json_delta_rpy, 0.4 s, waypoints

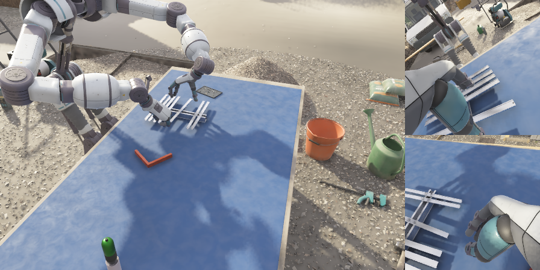R 649 -266 119, -33 46 -83, 93 -1 -37, 12, tips 21 42 153, 34 74 155, 9 74 155. L 664 37 94, -4 0 -100, 100 0 -4, 117, tips 21 12 152, 33 -122 156, 9 -129 154. Base. Camera 1222 -1429 968, -23 77 -59, 95 30 2

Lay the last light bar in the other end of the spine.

{"right": {"position": {"x": -1.0, "y": 29.8, "z": -32.6}, "rotation": {"roll": 0.0, "pitch": 0.1, "yaw": 0.5}, "grip": 0.11, "thumb": {"thumb_x": 0.0, "thumb_y": -0.3, "thumb_z": 0.3}, "index": {"index_x": 0.0, "index_y": 0.1, "index_z": 0.0}, "middle": {"middle_x": 0.0, "middle_y": 0.2, "middle_z": 0.1}}, "left": {"position": {"x": -1.6, "y": 6.6, "z": -1.5}, "rotation": {"roll": 1.8, "pitch": -2.5, "yaw": 10.4}, "grip": 0.76, "thumb": {"thumb_x": 0.3, "thumb_y": -16.0, "thumb_z": 1.0}, "index": {"index_x": 0.2, "index_y": 9.8, "index_z": -1.5}, "middle": {"middle_x": 0.0, "middle_y": 16.5, "middle_z": 0.0}}, "base": {"forward": 0.1, "left": -0.2, "turn_left": 0.0}}
